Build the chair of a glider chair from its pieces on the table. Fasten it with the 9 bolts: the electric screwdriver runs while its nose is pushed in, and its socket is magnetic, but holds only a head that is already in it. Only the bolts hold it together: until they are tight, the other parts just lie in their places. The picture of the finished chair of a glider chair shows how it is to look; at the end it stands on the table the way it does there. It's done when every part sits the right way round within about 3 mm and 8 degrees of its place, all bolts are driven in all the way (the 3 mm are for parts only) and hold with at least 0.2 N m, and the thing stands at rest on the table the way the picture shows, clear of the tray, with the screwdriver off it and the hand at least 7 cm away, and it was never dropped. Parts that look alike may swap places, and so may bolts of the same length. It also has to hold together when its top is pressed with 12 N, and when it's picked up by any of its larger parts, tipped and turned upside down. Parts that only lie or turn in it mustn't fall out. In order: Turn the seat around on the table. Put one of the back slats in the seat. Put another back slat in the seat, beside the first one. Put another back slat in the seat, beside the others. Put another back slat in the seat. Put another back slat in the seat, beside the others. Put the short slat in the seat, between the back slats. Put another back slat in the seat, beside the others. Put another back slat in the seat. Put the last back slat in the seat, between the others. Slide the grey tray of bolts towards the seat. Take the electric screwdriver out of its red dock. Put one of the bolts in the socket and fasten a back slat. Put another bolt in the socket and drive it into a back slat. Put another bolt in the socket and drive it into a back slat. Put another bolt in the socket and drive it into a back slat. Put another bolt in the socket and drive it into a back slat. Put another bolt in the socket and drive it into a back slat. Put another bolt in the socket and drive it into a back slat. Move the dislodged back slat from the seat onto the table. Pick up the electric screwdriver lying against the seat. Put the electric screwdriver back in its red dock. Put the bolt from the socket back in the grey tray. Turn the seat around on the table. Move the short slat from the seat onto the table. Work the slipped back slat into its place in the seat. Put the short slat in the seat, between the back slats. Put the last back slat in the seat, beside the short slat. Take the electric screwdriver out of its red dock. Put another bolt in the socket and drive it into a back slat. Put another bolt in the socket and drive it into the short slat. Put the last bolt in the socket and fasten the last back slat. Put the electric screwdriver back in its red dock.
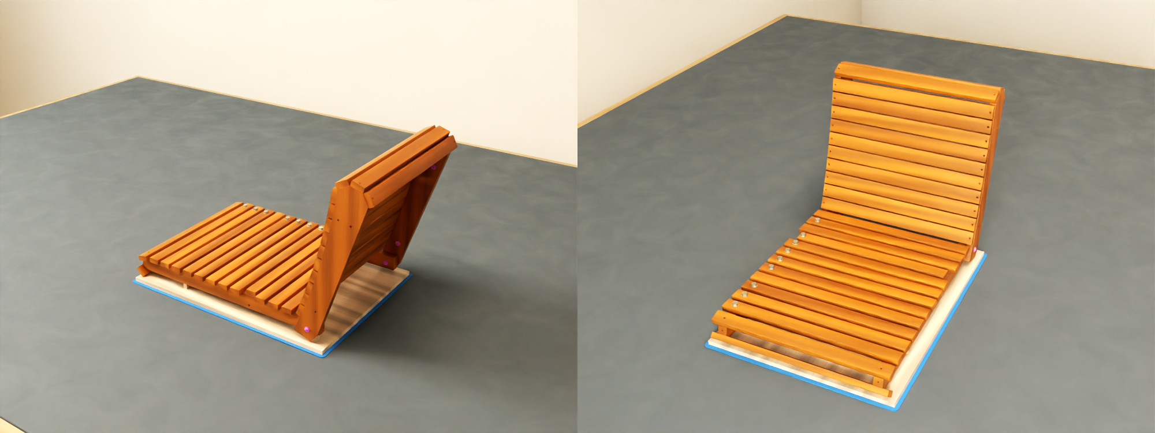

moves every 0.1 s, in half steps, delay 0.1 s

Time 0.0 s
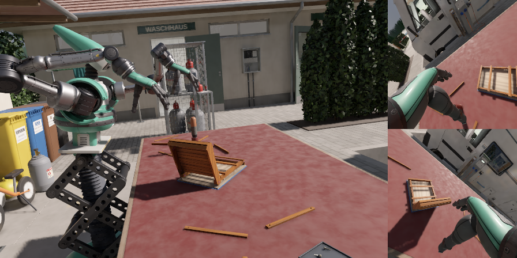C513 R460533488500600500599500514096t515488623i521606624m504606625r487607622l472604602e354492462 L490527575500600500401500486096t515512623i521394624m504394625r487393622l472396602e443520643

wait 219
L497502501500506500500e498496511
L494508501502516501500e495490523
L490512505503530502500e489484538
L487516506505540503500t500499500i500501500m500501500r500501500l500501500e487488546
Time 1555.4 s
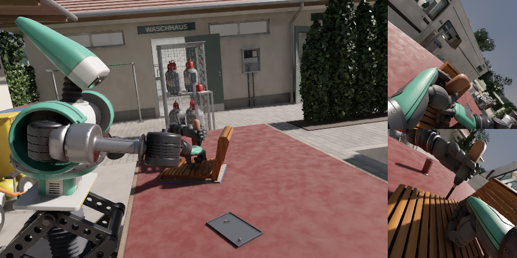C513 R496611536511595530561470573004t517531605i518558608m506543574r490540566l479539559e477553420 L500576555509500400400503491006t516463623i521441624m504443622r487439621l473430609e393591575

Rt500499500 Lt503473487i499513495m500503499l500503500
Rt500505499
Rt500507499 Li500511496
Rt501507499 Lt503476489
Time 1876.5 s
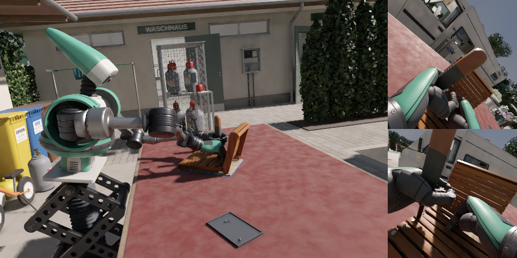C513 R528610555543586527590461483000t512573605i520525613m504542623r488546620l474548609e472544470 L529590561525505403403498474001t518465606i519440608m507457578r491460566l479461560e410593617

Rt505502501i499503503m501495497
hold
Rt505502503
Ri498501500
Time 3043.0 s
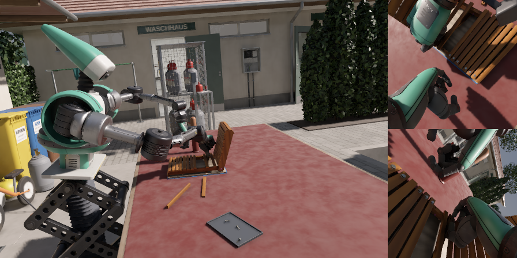C513 R513612576535592518503480598005t517532606i518561608m506543574r490540566l479539560e465562467 L471603593442581510421441518012t517472606i517434608m506457574r490460566l479461559e413532643

hold
R501506503
hold
hold
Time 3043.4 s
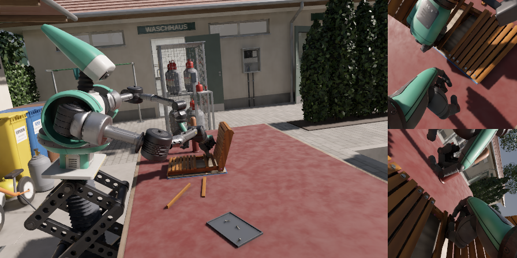C513 R513612576535592518503480598005t517532606i518561608m506543574r490540566l479539560e465562467 L471603593442581510421441518012t517472606i517434608m506457574r490460566l479461559e413532643

hold
hold
hold
hold
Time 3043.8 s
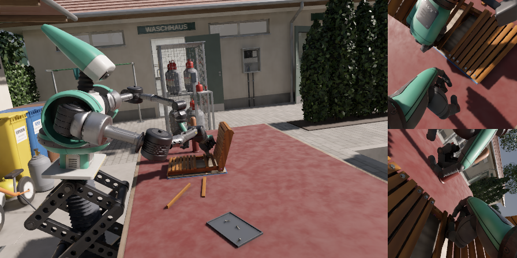C513 R513612576535592518503480598005t517533607i518561608m506543574r490540566l479539560e465562467 L471603593442581510421441518012t517472606i517434608m506457574r490460566l479461559e413532643

Rt502499501
hold
Rt501499501
hold
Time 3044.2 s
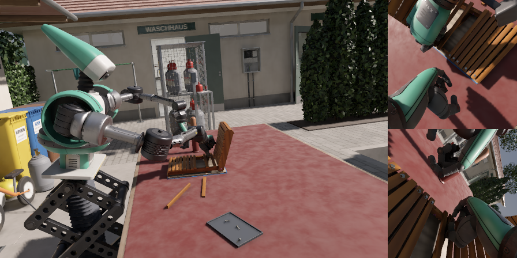C513 R513612576535592518503480598005t518532606i518561608m506543574r490540566l479539560e465562467 L471603593442581510421441518012t517472606i517434608m506457574r490460566l479461559e413532643

Rt501499501i500501500
hold
hold
hold
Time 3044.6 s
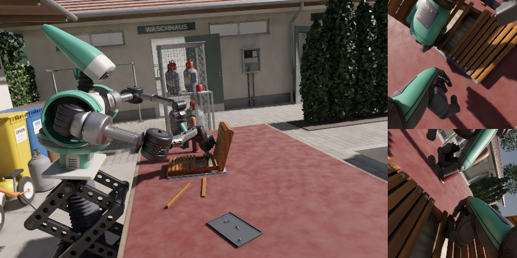C513 R513612576535592518503480598005t518532606i518562608m506543574r490540566l479539560e465562467 L471603593442581510421441518012t517472606i517434608m506457574r490460566l479461559e413532643

hold
hold
hold
Ri499500501
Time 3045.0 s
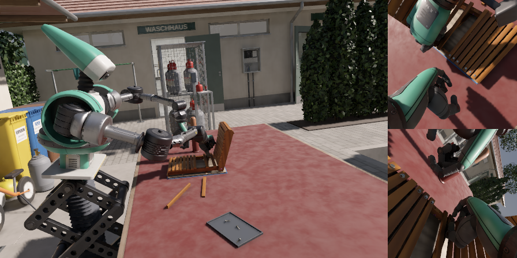C513 R513612576535592518503480598005t518532606i518562608m506543574r490540566l479539560e465562467 L471603593442581510421441518012t517472606i517434608m506457574r490460566l479461559e413532643

hold
hold
hold
Rt501499500
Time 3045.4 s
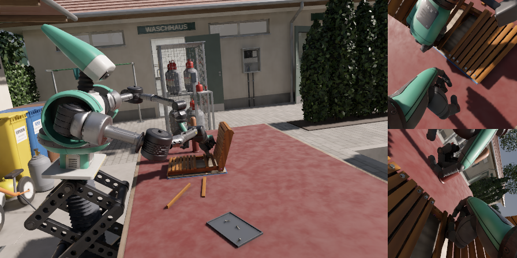C513 R513612577535592518503480598005t518532606i518562608m506543574r490540566l479539560e465562467 L471603593442581510421441518012t517472606i517434608m506457574r490460566l479461559e413532643

hold
hold
hold
hold
